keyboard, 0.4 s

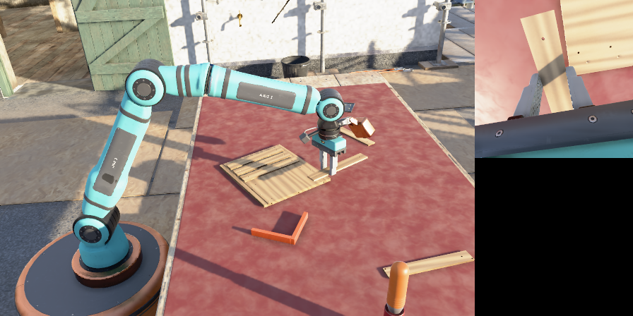R 236 759 1225, 1 100 -1, -52 1 85, 33. Base. Camera 832, -4 49 87, 100 8 0

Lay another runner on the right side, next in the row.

> a91 r14 w21 e1 x10
